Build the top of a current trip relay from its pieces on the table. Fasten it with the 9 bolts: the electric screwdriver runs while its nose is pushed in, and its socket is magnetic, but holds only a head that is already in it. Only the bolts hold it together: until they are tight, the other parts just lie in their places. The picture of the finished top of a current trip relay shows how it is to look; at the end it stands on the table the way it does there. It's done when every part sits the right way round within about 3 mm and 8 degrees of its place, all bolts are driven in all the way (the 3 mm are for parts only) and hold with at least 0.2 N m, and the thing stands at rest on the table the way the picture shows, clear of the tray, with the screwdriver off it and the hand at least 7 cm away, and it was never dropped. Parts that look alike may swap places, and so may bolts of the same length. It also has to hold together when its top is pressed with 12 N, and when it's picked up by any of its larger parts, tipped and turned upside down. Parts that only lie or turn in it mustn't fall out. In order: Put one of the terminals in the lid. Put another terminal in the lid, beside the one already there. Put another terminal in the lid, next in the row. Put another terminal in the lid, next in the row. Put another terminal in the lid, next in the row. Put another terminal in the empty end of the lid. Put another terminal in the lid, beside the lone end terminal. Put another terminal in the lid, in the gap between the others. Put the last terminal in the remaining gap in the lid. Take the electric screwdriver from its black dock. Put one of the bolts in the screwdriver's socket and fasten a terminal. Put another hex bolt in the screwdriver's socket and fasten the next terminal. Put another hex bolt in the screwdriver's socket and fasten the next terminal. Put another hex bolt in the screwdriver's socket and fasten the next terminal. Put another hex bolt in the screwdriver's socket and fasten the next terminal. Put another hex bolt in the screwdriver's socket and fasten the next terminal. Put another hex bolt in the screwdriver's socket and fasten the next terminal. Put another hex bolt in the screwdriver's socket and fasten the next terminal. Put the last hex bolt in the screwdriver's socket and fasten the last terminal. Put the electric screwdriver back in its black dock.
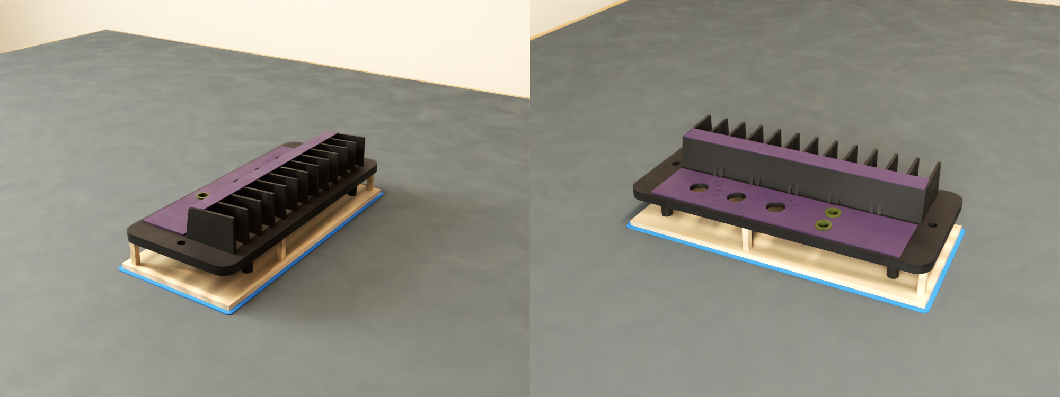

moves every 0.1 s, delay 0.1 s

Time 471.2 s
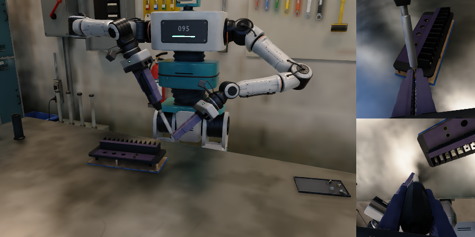C518 R482568514543591500441528576033e404505570 L498602514424561477478509597004e620552551

R501499501
R501500502
R500501502e499497502
R499501501 Le500499499
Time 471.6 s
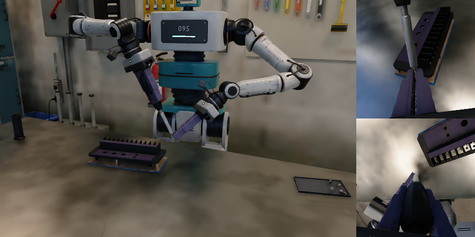C518 R483568515542591500441528576033e404504571 L498602514424561477478509597004e620553551

hold
R501501500500499500500
R501502500495488500500
R500501500488474500500
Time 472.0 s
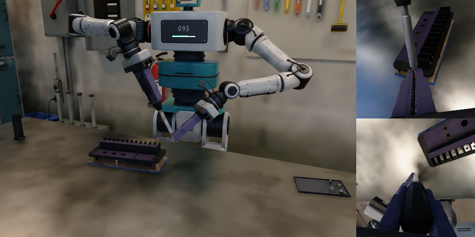C518 R483568515542591500439529573033e404504571 L498602514425562477478509597004e620552551

R500500501485468500500
R499499501485468500500
R499500500485468500500
R499500500485467500500
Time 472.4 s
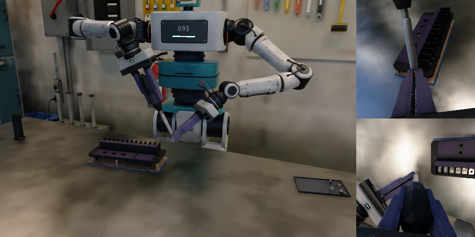C518 R482568515542591500413541529033e403507571 L497602514424561477478509597004e620552551

R499500500485467500500
R499500500486469500500
R500500500491480500500
R500499500
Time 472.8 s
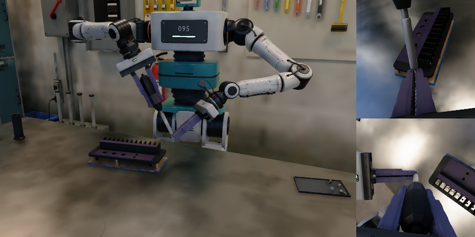C518 R482569515542591500412541478033e403510571 L497602514424561477478509597004e620552551

hold
R500499500500500500500
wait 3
L500500500500500500515
L500500500500500500506
hold
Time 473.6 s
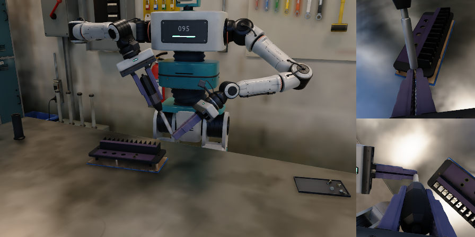C518 R482569515542591500412541475033e403510571 L497602514424561477478509597004e620552551

hold
R500497500 L501499501
R499495500 L505498502
R496492501500501501500 L511496502502499500500
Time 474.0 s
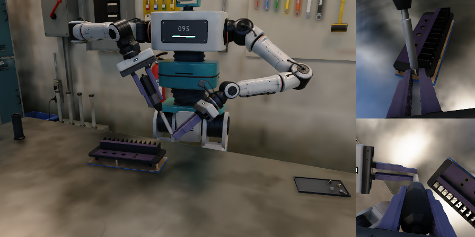C518 R482568515542591500412541475033e403510571 L498601514424561477478509597009e621551551

R490490502501504503500 L517493500505496500500
R484491505503508507500 L524494496510492500500
R478495507504513511500 L529498493517487500500
R474497509505516514500 L533501489521483499500
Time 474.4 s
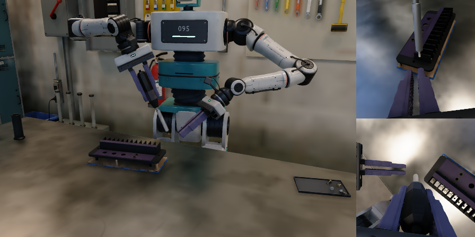C518 R477565516535594499407534484033e402505572 L507599513426564478469498595009e628545553

R472498511505518516500 L535504487523480499500
R472499512504519517500 L535505485524478499500
R474501511503518515500 L535506485524478498500
R480503508502514512500 L536505485522477498500
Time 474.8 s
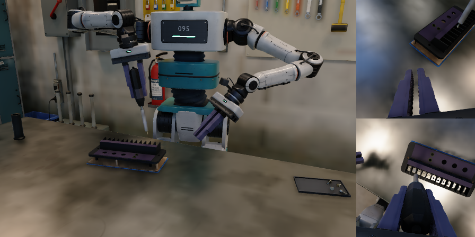C518 R464565521511599499401511513033e402498573 L522601507434572480441467574009e633539556

R487506506501509508500 L536505486521476498500e508485503
R494507504500505504500 L537505485521476498500
R498506502 L536504484520476498500
R499504501 L535504484520475497500
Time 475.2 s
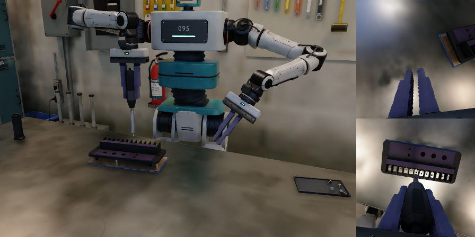C518 R459568523501600500403501526033e402497573 L539603501443580483420450533009e636533557

L535504484519474497500
L535504485517474496500
R501498500 L536505486517473496500
L536505485516472496500
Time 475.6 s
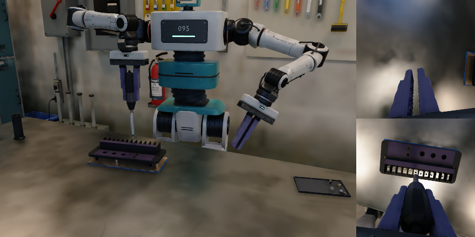C518 R459569524501600500403501526033e402497573 L554605494453587486414452484009e636531557

L535505485515472496500
L535504486514472496500
L535503486513472495500
L536503485513471495500
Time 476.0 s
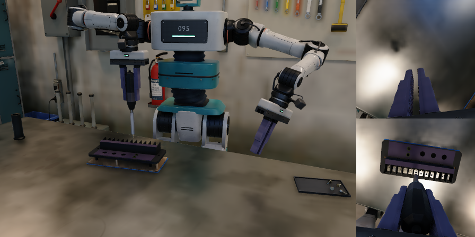C518 R459569524501600500403501526033e402497573 L570607487464593489429465439009e636531556

L536505486512471495500
L537505486511470494500
L538506486510470494500
L538505485509470494500
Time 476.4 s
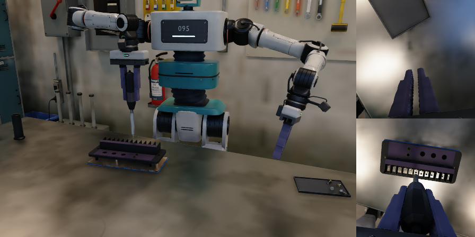C518 R459569524501600500403501526033e402497573 L587609481476597493463484408009e633531553

L537504486508470493500
L536503485507469493500
L535504485506469493500
L534504486505470493500
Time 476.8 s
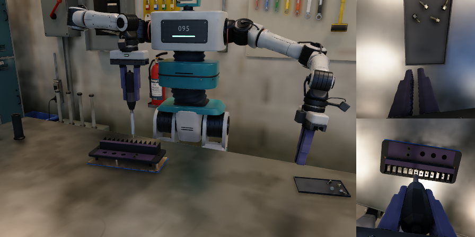C518 R459569524501600500403501526033e402497573 L603610474488599496509497400009e629533548

L533505486504472493500
L528507488503476493500
L520510492502483495500
L513511495500490497500
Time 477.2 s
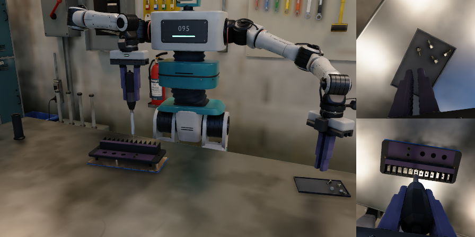C518 R459569524501600500403501526033e402497573 L616613469498600500547501412009e623534542

L506509498500496498500
L501506499500499499500
L500503499
hold
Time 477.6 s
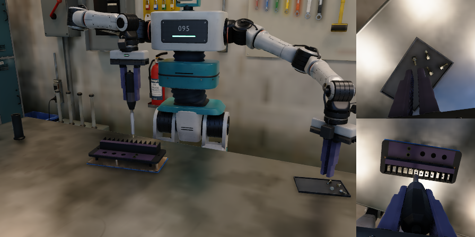C518 R459569524501600500403501526033e402497573 L619617468500600500553500415009e622535541

hold
hold
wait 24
R500501500 L501501501
R500504500 L502503502
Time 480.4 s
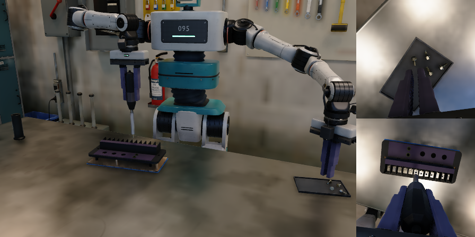C518 R459569524501600500403501526033e402498573 L619617468500600500553500415009e622535541

R501508500 L503507502500501500500
R501511500 L504511502
R500513500 L503512502
R500514501 L502511501
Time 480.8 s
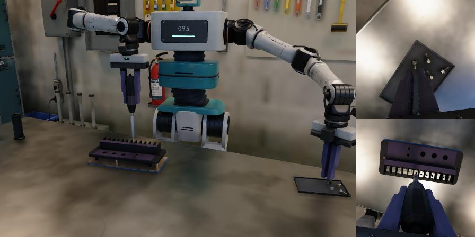C518 R459574523501600500403501526033e402500573 L620621469500600500552500415009e621537542

R500511501 L501509500
R499507500 L501508500
R499504500 L501506500
R500502500 L500503500
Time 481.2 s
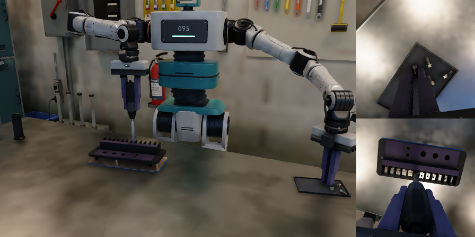C518 R459579524501600500403501526033e402502573 L621624469500600500552500415009e620538541

R500501500
R500501499e502497499 L500500501500501500491
R500501500
L500500500
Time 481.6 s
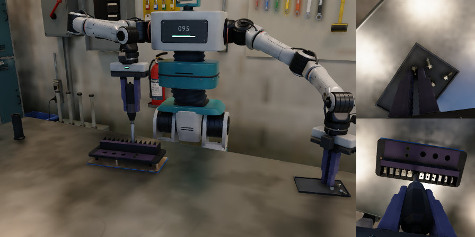C518 R459580523501600500403501526033e402502572 L621625469500600500551500414009e620539541

R500499500
R500499499
R501499499
R502499499
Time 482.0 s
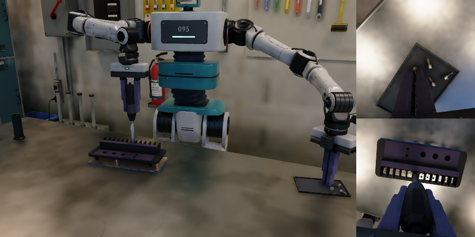C518 R459580523501600500403501526033e403502572 L621625469500600500551500414004e620539541

R502499501
R501499502
R500499502
R498499502
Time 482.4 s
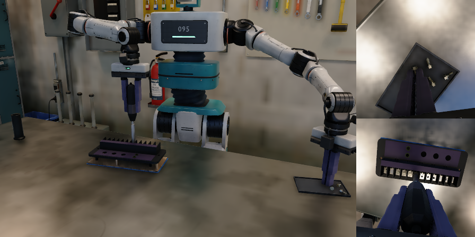C518 R460580524500600499403501526033e402502572 L621625469500600500551500414004e620539541

R497499500
R498499498
R500498497
R501499498500500501500
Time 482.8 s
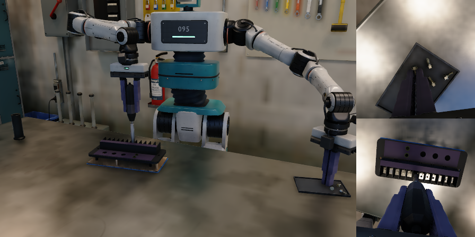C518 R459580523501600500403501526033e402502572 L621625469500600500551500414004e620539541

R502499499
R502499501
R501499502
R499500502
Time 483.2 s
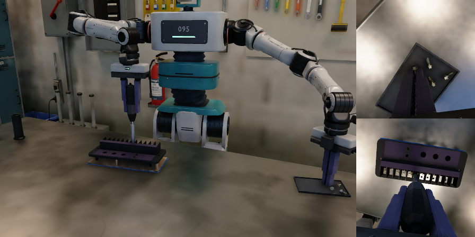C518 R460580523500600500403500526033e403502572 L621625469500600500551500414004e620539541

hold
hold
hold
hold
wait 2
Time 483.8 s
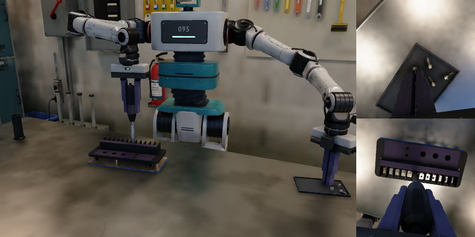C518 R459581524500600500403500526033e403502572 L621625469500600500551500414004e620539541

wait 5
L500499500
R501501500 L500495500
R501502500 L498491501500501500500
R500503501 L494487504500504501500
R500502501 L486486508500510503500
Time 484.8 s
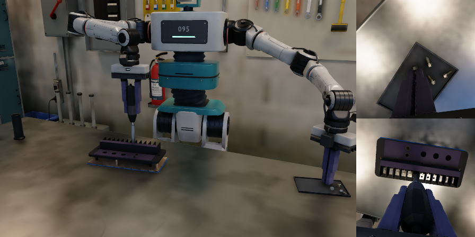C518 R460582524500600500403500526033e403503572 L620622469500600500550500413004e622537542

R500502501 L475488513499518506500
R501503501 L466490516499525508500e515492512
R500504501 L459493518498529509500
L455495519497531509500
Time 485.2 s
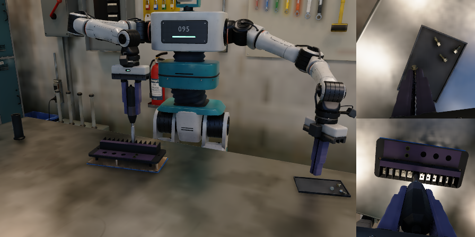C518 R460582524500600499403500526033e403503572 L608617475491600499521501402004e629534548

L455496521496532509500
R500503501 L455495520495532510500
L455495520494532510500
L455495520493531510500
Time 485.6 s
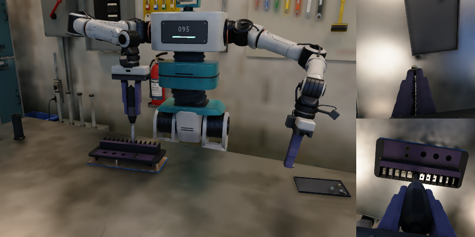C518 R459583524500600499403500526033e403503572 L587615484477597500472493404004e632534552

R500504502 L455496519491531510500
L455495519490531510500
R501504501 L455493519489530510500
L454493519488529510500
